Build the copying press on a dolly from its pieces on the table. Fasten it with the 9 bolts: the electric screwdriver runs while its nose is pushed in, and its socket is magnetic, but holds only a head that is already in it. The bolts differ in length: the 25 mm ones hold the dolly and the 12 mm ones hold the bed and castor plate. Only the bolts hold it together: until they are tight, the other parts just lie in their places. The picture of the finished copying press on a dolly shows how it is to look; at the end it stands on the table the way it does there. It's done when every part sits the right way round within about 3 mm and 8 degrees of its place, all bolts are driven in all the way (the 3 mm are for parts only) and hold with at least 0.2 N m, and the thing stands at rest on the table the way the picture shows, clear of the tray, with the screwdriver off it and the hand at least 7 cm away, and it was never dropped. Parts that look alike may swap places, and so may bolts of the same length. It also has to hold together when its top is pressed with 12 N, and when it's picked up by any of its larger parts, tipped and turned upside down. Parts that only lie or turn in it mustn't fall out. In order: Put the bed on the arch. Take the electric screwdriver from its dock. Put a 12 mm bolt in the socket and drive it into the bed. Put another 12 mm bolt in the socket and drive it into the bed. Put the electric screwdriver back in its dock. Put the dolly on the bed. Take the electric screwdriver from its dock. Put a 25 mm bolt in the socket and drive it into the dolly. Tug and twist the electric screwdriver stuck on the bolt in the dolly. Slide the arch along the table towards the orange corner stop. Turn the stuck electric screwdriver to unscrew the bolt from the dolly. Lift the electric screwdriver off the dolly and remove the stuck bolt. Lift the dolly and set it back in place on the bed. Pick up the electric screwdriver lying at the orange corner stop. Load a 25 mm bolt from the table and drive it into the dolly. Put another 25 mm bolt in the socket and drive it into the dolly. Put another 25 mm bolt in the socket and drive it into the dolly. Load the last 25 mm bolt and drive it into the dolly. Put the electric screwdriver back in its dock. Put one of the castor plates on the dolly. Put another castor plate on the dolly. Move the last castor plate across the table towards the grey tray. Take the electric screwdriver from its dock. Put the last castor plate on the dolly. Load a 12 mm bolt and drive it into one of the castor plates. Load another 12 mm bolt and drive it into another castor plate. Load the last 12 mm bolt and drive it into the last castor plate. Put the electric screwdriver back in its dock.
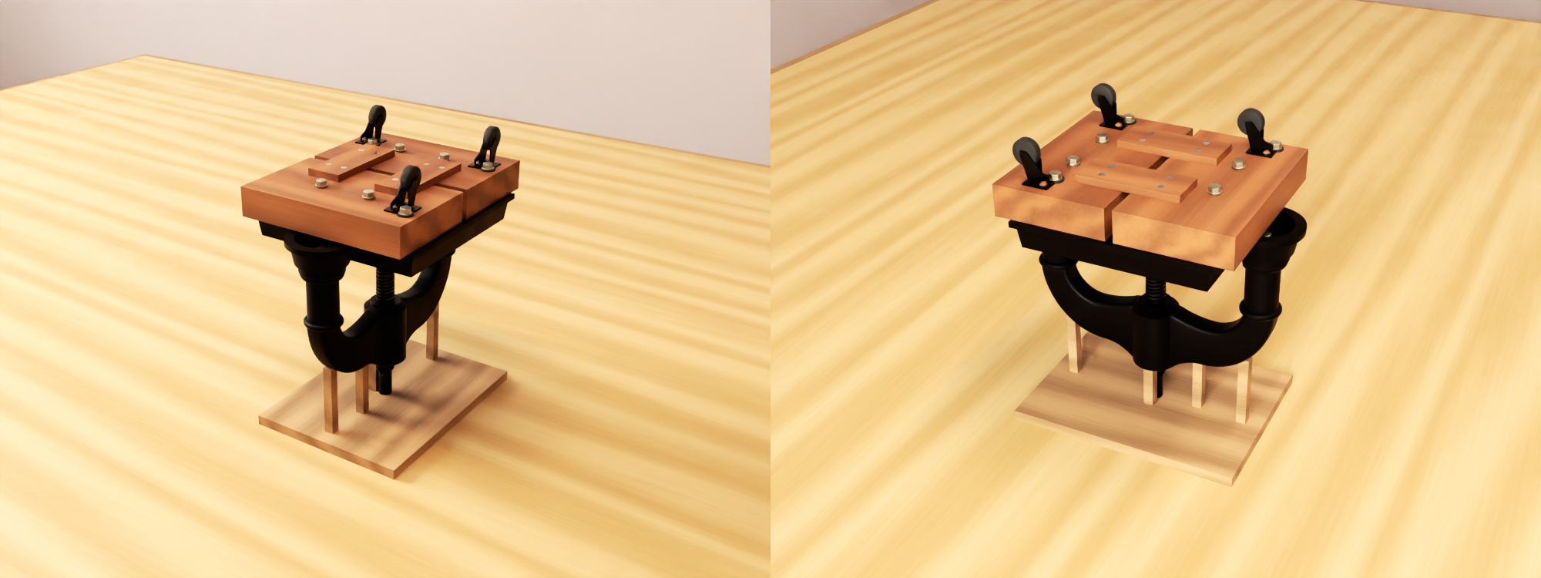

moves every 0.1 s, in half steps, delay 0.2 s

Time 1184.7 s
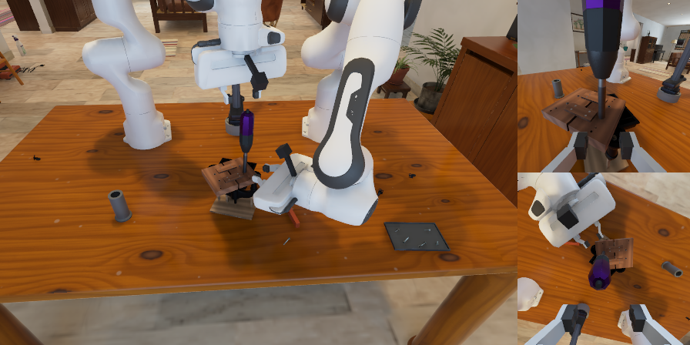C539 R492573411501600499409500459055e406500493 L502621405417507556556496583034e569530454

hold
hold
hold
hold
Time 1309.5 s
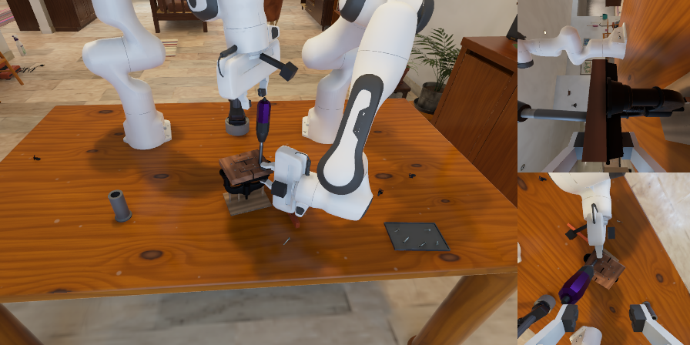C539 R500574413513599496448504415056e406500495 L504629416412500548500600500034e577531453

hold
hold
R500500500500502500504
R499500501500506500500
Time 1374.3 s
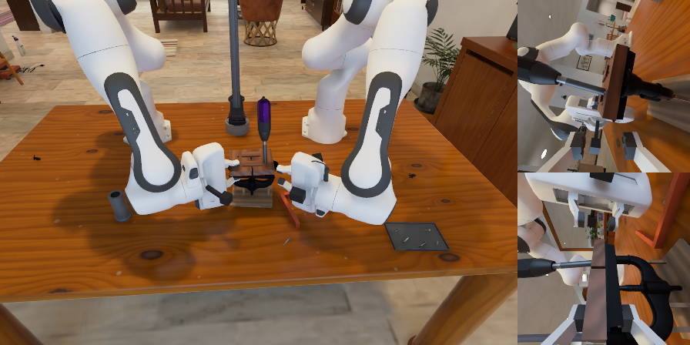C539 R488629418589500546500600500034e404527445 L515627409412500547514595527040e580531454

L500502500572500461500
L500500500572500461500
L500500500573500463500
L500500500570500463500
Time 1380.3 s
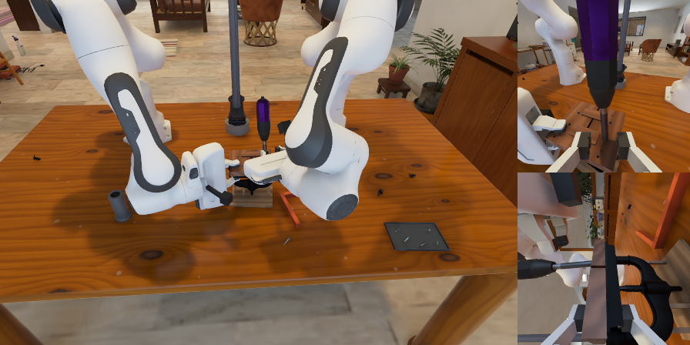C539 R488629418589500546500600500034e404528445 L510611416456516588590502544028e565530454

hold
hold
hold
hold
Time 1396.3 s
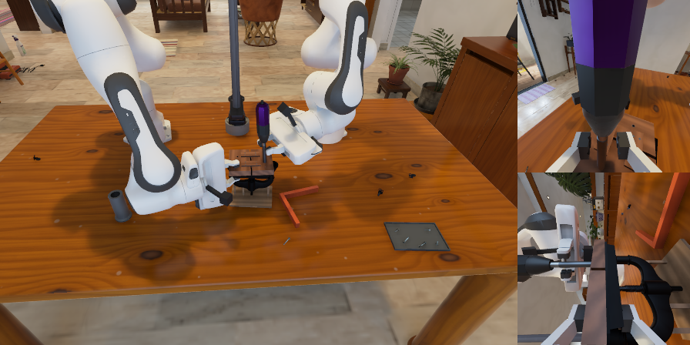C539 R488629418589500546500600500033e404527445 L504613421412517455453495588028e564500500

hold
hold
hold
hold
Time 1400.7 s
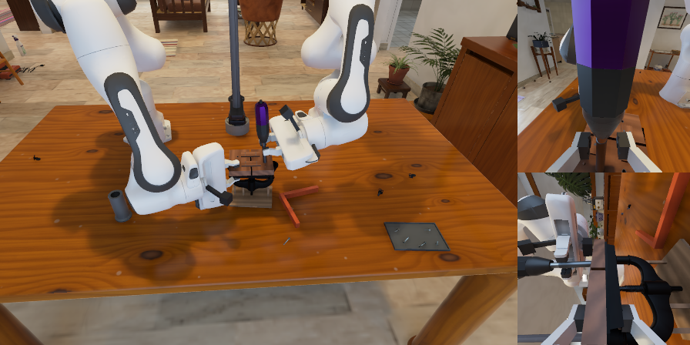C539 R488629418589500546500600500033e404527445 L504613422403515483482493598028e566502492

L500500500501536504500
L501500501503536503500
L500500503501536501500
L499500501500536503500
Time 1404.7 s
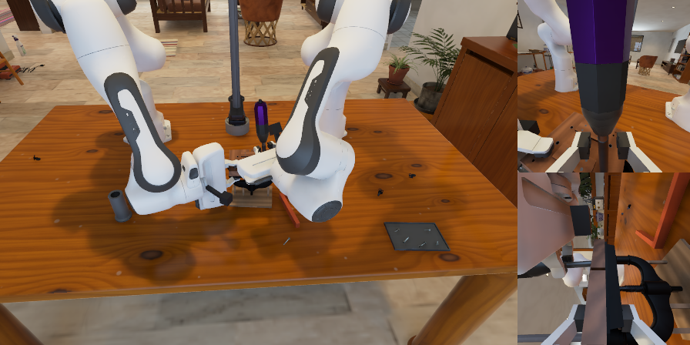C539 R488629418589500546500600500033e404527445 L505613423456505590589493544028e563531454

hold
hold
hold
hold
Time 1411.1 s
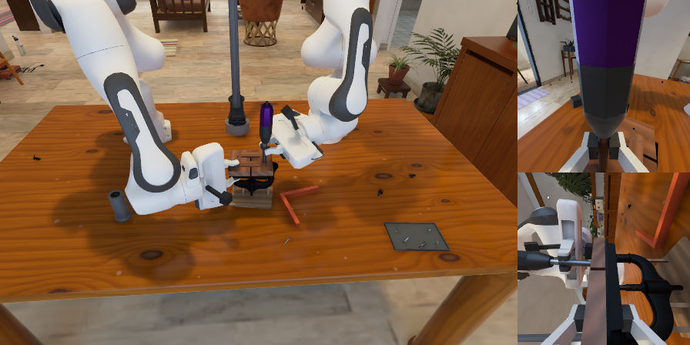C539 R488629418589500546500600500033e404527445 L505613420412510454453492588010e565501496

hold
L496500501501502501500
hold
hold
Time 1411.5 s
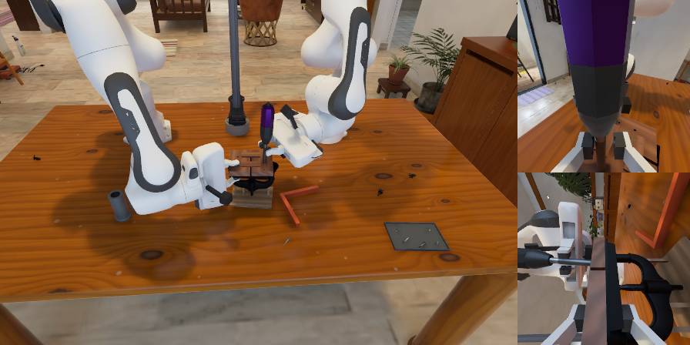C539 R488629418589500546500600500034e404527445 L504613420412511454453491588027e565501496

L500498500500508500500
L499498501499516501500
L499500501500526503500
L499500501500532503500
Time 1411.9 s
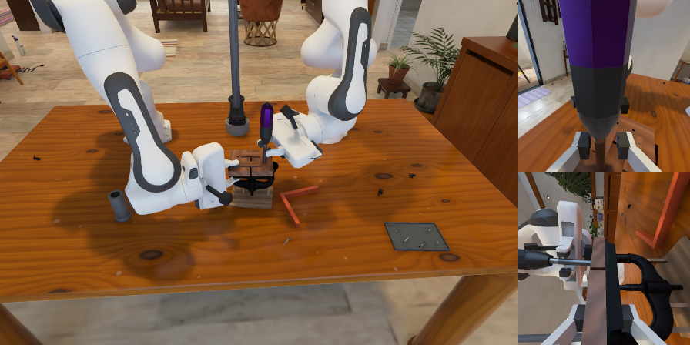C539 R488629418589500546500600500033e404527445 L504613420410511457457491590027e565501496

L501498501499534504500
L500498503499536504500
L501500501499536504500
L499500501499536504500
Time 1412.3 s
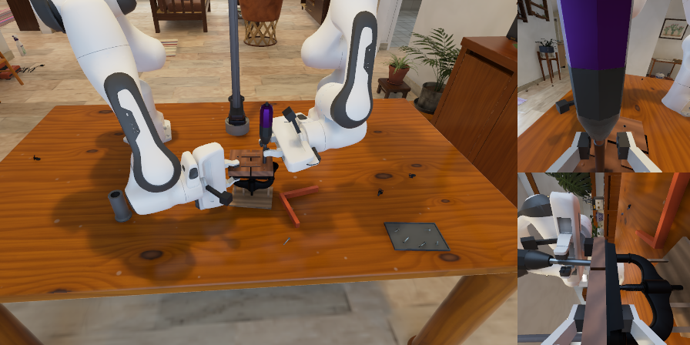C539 R488629418589500546500600500034e404527445 L504612421402508479479491597027e567503489

L499500501500536503500
L501500501500536503500
L501500501499534504500
L500500503499534504500
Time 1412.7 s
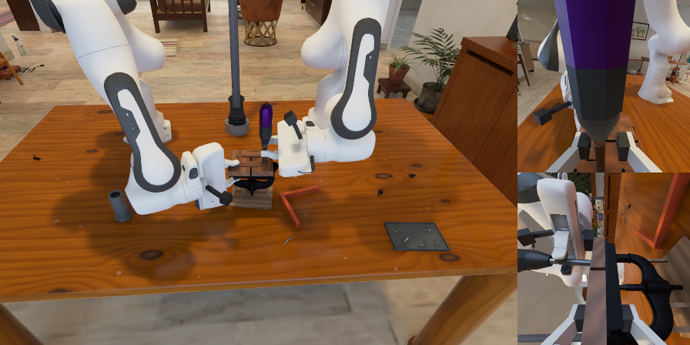C539 R488629418589500545500600500033e404527445 L504612421400506506506491599027e569507481

L500500503497536503500
L501500501497536503500
L500500503500534503500
L500500503500534503500
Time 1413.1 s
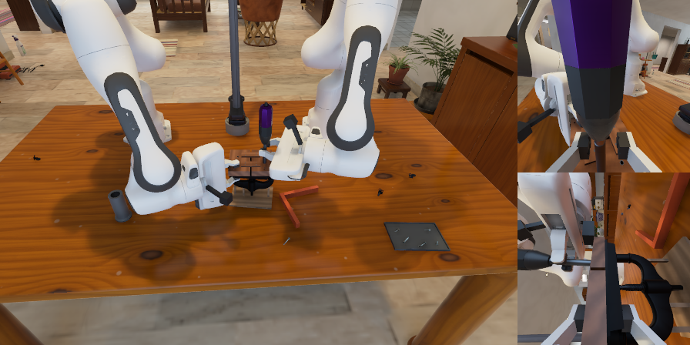C539 R488629418589500546500600500034e404527445 L504612422405504532532493594027e570512473

L500500503499536504500
L501500501499536504500
L501500501500536503500
L501500501500534503500
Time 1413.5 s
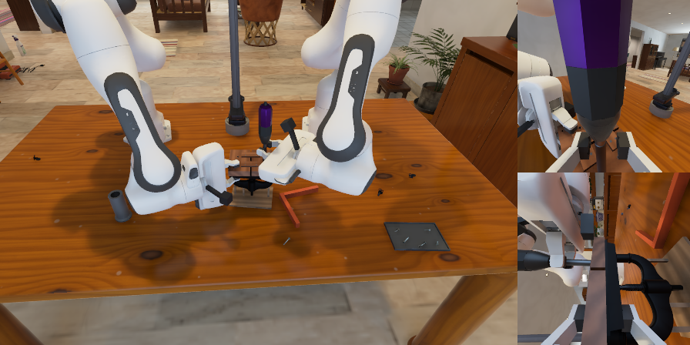C539 R488629418589500546500600500033e404527445 L504612422419502559559495581027e569520464

L500500503499534504500
L501500501499536504500
L501500501500536503500
L503502500500534503500
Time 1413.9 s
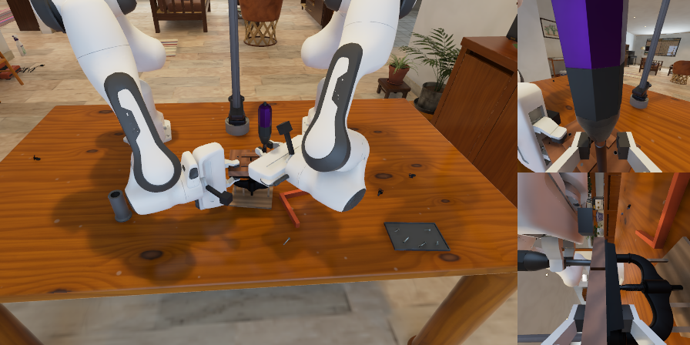C539 R488629418589501546500600500033e404527445 L505612423435501576576496565027e568525459

L501500501500528503500
L501500501500520503500
L500500500500510503500
hold
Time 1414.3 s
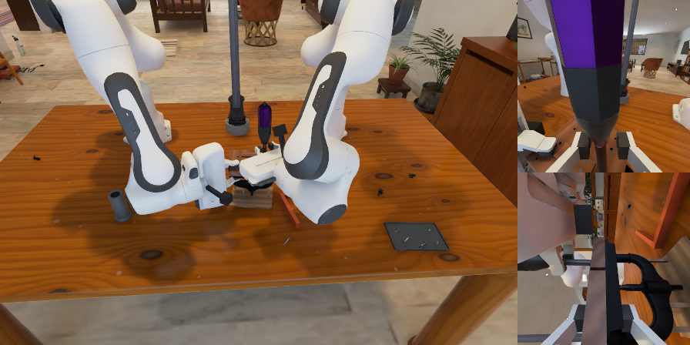C539 R488629418589500546500600500033e404527445 L505612423454500589589498546027e565532453

hold
hold
hold
hold
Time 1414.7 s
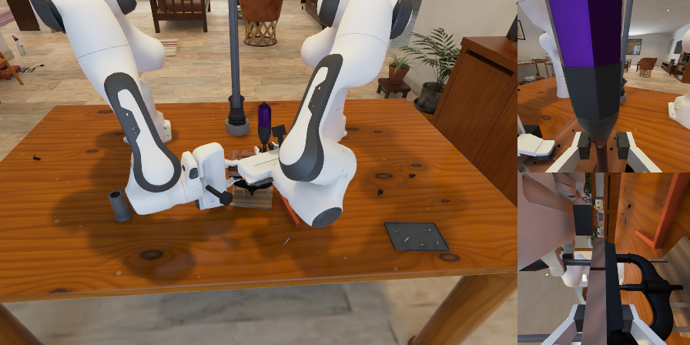C539 R488629418589500546500600500033e404527445 L505613423456500590590499544027e564533452

hold
hold
hold
hold
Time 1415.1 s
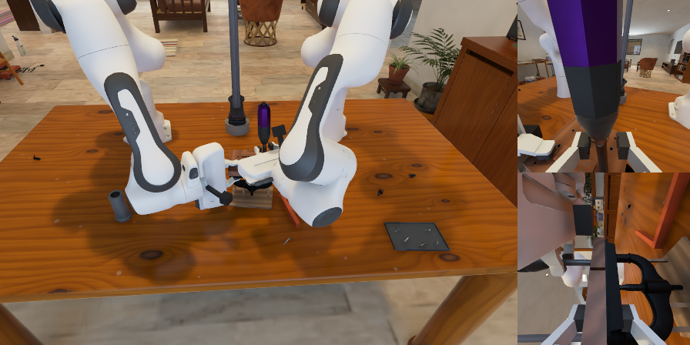C539 R488629418589500546500600500034e404527445 L505613423456500590590499544027e564533452

hold
hold
hold
hold
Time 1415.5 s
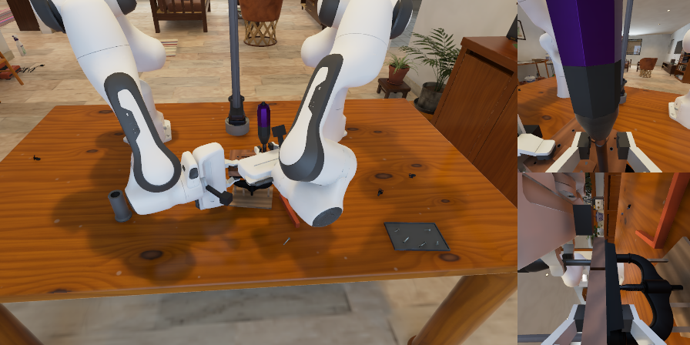C539 R488629418589500546500600500033e404527445 L505612423456500590590499544027e564533452

hold
hold
hold
hold
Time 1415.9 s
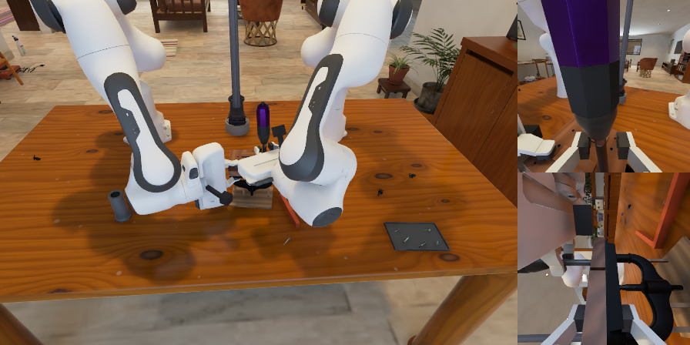C539 R488629418589500546500600500033e404527445 L505612423456500590590499544027e564533452

hold
hold
hold
hold
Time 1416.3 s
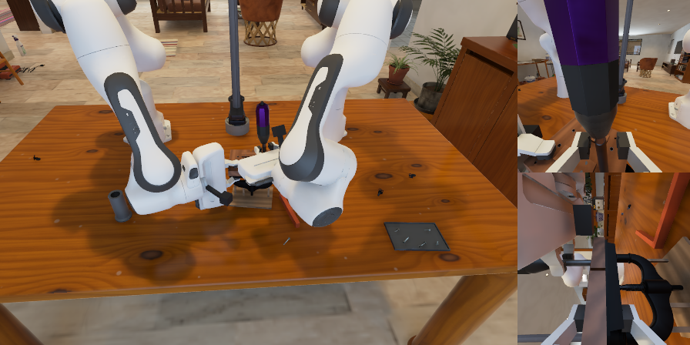C539 R488629418589500546500600500034e404527445 L505612423456500590590499544027e564533452

hold
hold
hold
hold
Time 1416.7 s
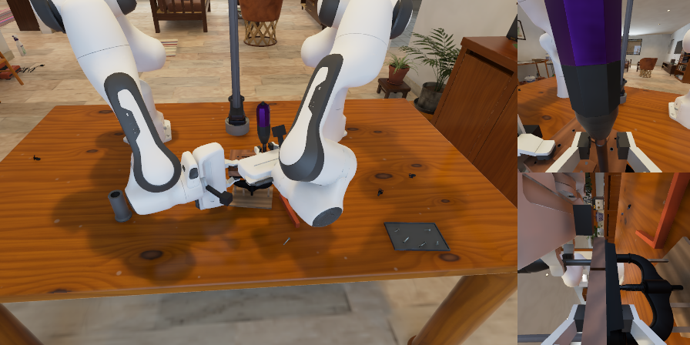C539 R488629418589500546500600500034e404527445 L505612423456500590590499544027e564533452

hold
hold
hold
hold
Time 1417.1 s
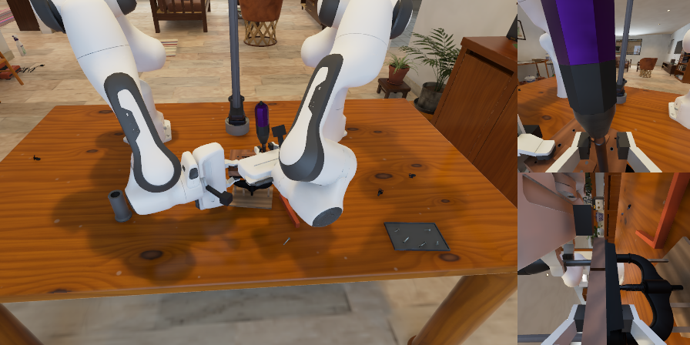C539 R488629418589500546500600500034e404527445 L505613423456500590590499544027e564533452

hold
hold
hold
hold
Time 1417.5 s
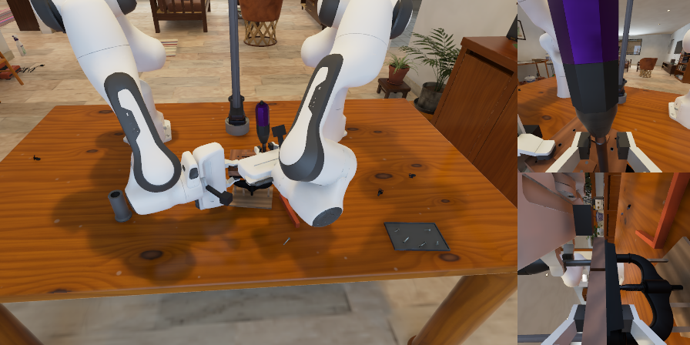C539 R488629418589500546500600500034e404527445 L505613423456500590590499544027e564533452

hold
hold
hold
hold
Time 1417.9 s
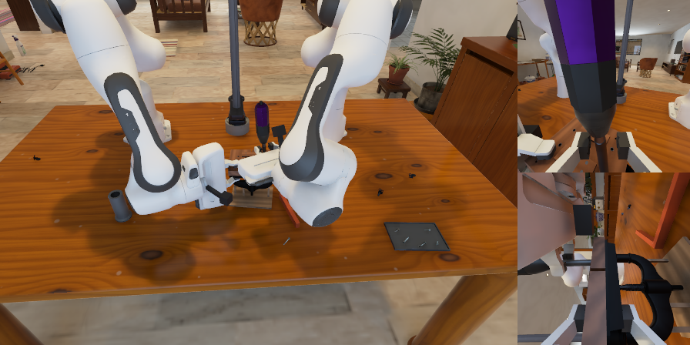C539 R488629418589500546500600500034e404527445 L505612423456500590590499544027e564533452

hold
hold
hold
hold
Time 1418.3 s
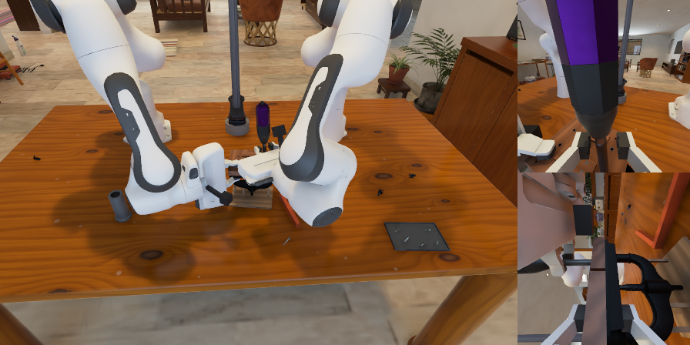C539 R488629418589500546500600500033e404527445 L505612423456500590590499544027e564533452

hold
hold
hold
L499500499500500494500
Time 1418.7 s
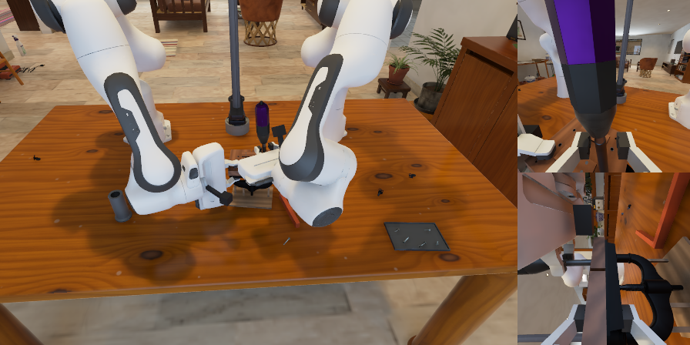C539 R488629418589500546500600500033e404527445 L505613423456500590590499544027e564533452

L499500496500502489472
L499498496499502490500
hold
hold
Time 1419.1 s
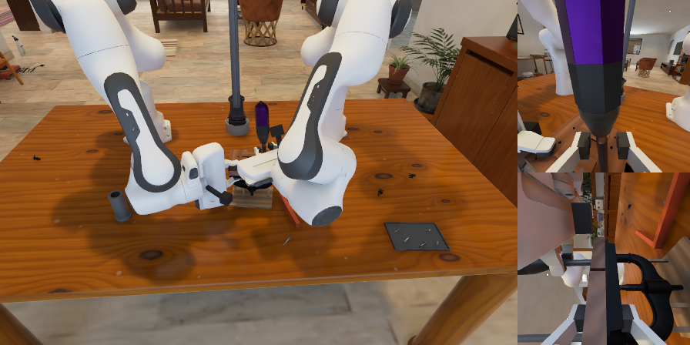C539 R488629418589500546500600500033e404527445 L505612422457502590590494543027e564533452

hold
hold
hold
hold
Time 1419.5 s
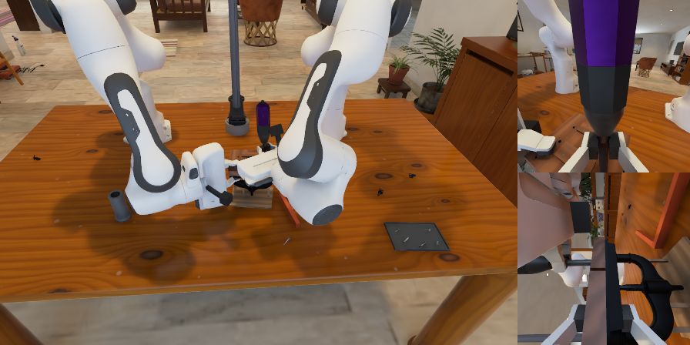C539 R488629418589500545500600500034e404528445 L505612422457503590590493543010e564533453

L499500501500498503500
L500500503499496501500
L500500500499486501500
L500500500499474501500
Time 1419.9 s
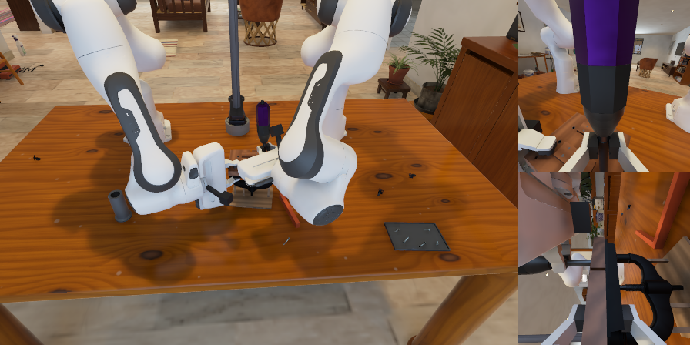C539 R488629418589500545500600500034e404527445 L505612422455503589589493545010e564532453

L500500500500468500500
L499500499499468499500
L499500499499464501500
L500500500499462501500
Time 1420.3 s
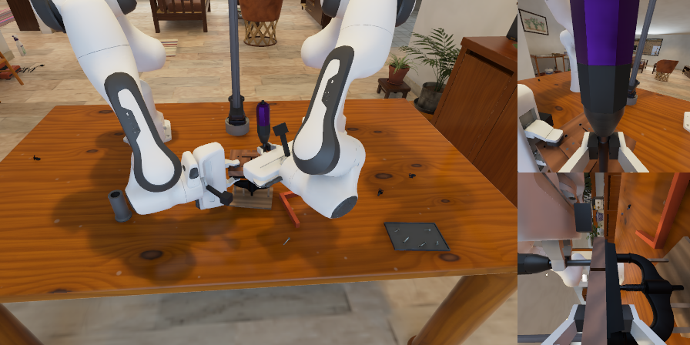C539 R488629418589501546500600500034e404527445 L505612422440502580580493560010e566528456

L500500500499464501500
L499500499499464501500
L499500501500464500500
L499500501499464499500
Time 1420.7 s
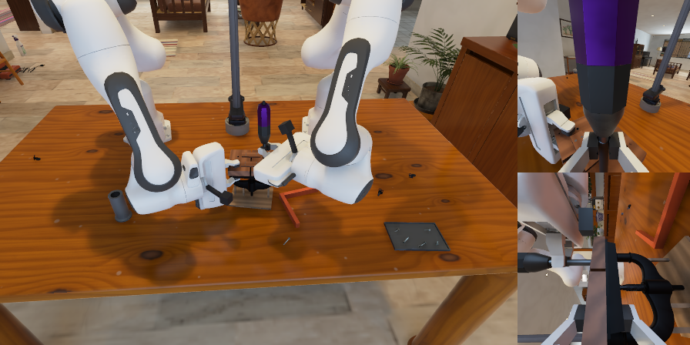C539 R488629418589500546500600500033e404527445 L505612421420502560560494580010e569521462

L500500500500462500500
L500500503500466500500
L500500503499466499500
L501500501499462499500
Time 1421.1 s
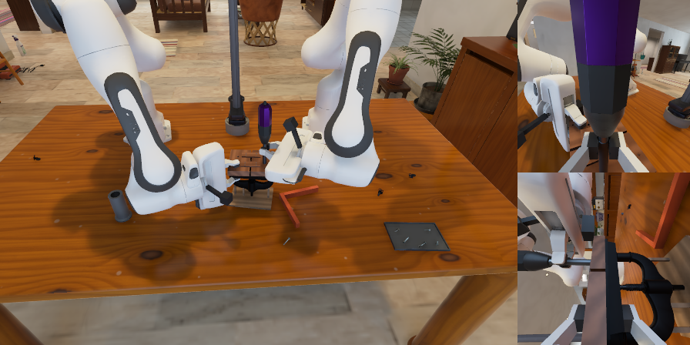C539 R488629418589500546500600500034e404527445 L504612421407502537537493593010e570515469

L501500501500464500500
L501500501500466500500
L501500501500462500500
L501500501500462497500
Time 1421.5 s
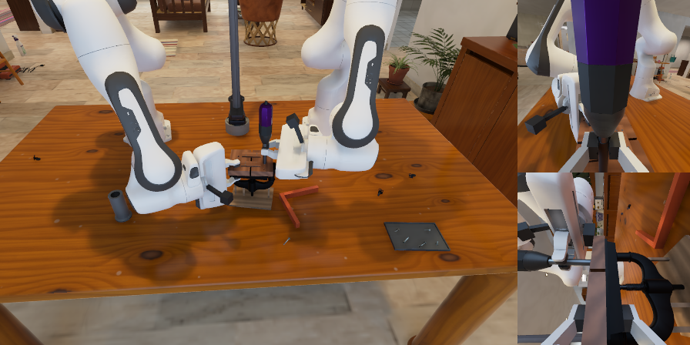C539 R489629418589501545499600499033e404527445 L504612420400502509509494599010e570509477

L500500503500466497500
L500500503501466499500
L500500500500462500500
L499500501500464500500
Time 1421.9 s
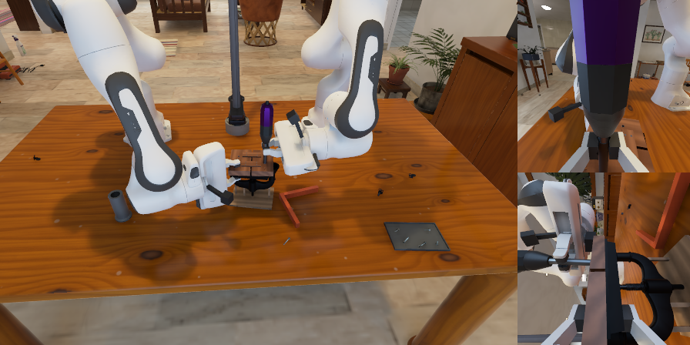C539 R489629418589500546500600499033e404527445 L505612420402502481481493598010e569505484

L500500503499466499500
L499500504501474499500
L500500503501478499500
hold
